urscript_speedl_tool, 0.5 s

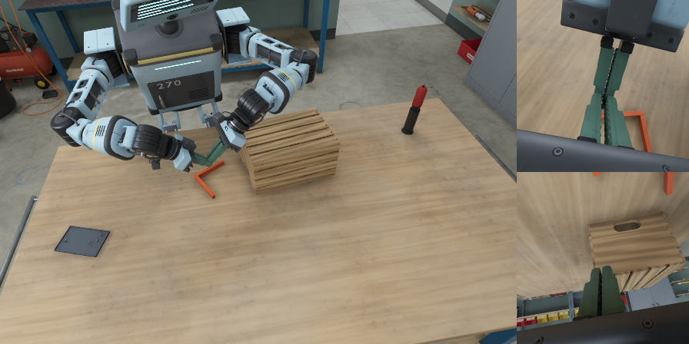R -191 733 740, 65 71 27, -38 0 92, 2. L -175 716 747, -65 71 -27, -38 0 92, 6. Base. Camera 931, -3 73 69, 100 4 0

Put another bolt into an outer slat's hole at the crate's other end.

speedl(in_tool([0.000, 0.000, 0.000, 0.00, 0.00, 0.00]), a=5) # right
rq_move(218) # right
speedl(in_tool([0.000, 0.000, 0.000, 0.00, 0.00, 0.00]), a=5) # left
rq_move(255) # left
set_base([0.000, 0.000, 0.000])
